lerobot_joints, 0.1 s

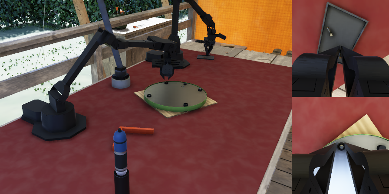R joints 68 44 56 17 69 -56, 224 94 61, -19 28 -94, 87 50 -2, 18. L joints -63 1 130 0 50 155, 192 729 27, 0 -1 -100, -61 79 0, 3. Camera 879 -1085 589, -50 75 -43, 83 55 0
{"right_j1.pos": 68.3, "right_j2.pos": 43.6, "right_j3.pos": 56.4, "right_j4.pos": 17.2, "right_j5.pos": 69.3, "right_j6.pos": -56.1, "right_grip.pos": 27, "left_j1.pos": -62.9, "left_j2.pos": 1.0, "left_j3.pos": 129.7, "left_j4.pos": 0.0, "left_j5.pos": 49.6, "left_j6.pos": 154.6, "left_grip.pos": 4}

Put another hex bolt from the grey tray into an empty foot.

{"right_j1.pos": 67.9, "right_j2.pos": 42.5, "right_j3.pos": 55.2, "right_j4.pos": 17.9, "right_j5.pos": 71.3, "right_j6.pos": -54.3, "right_grip.pos": 30, "left_j1.pos": -62.7, "left_j2.pos": -2.3, "left_j3.pos": 129.4, "left_j4.pos": 0.6, "left_j5.pos": 53.5, "left_j6.pos": 153.3, "left_grip.pos": 0}
